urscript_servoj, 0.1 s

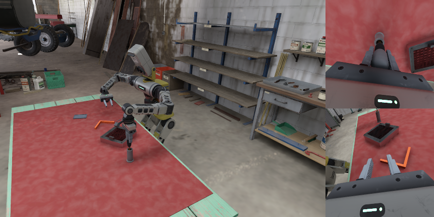R joints 4 85 -19 125 -38 42 -78, 346 -175 139, 18 90 -40, 98 -19 0, 40. L joints 93 61 -82 69 -93 100 2, 496 455 164, 0 0 -100, -10 -100 0, 34. Torso joints 315. Base. Camera 1048 1488 894, -57 -72 -40, -79 61 3
servoj([0.0665, 1.4792, -0.3383, 2.1814, -0.6672, 0.7355, -1.3537]) # right
rq_move(162) # right
servoj([1.6268, 1.0617, -1.4290, 1.1971, -1.6175, 1.7536, 0.0348]) # left
rq_move(176) # left
set_torso([0.315])
set_base([0.000, 0.000, 0.0000])

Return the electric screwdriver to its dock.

servoj([0.0648, 1.4827, -0.3382, 2.1833, -0.6659, 0.7314, -1.3531]) # right
servoj([1.5943, 1.0747, -1.4321, 1.2165, -1.6175, 1.7190, 0.0412]) # left
rq_move(199) # left
set_base([0.000, 0.000, -0.0002])
